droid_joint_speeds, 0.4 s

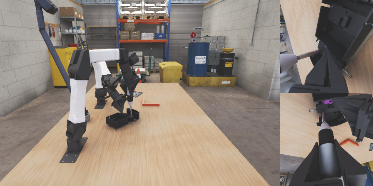R joints 48 10 80 67 89 -1, 304 -29 183, 25 30 -92, -76 65 1, 36. L joints 60 -11 148 -4 106 104, 255 -18 67, 60 -47 -65, -50 41 -76, 0. Camera 368 -1014 498, 0 96 -30, 100 -1 -1

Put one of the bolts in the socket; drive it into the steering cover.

[0.00, -0.01, 0.01, -0.01, 0.00, 0.00, 0.65, 0.00, 0.00, 0.00, 0.00, 0.00, 0.00, 1.00]
